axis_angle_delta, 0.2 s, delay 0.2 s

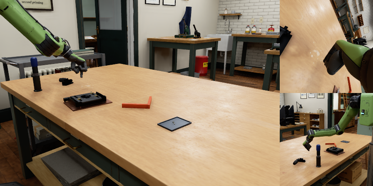R 378 -528 76, -39 -15 -91, 49 -87 -7, 0, tips 21 44 80, 17 48 124, 7 44 74, -10 40 66. Base. Camera -1084 -529 389, 93 -24 -29, -25 -97 -1

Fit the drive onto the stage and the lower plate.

position: 9.3 0.5 -0.5; rotation: 0.19 -0.83 0.52 15.0; thumb: 0.0 0.0 0.0; index: 0.0 0.1 0.0; middle: 0.0 0.0 0.0; ring: 0.0 0.0 0.0
base: 0.0 0.0 0.0
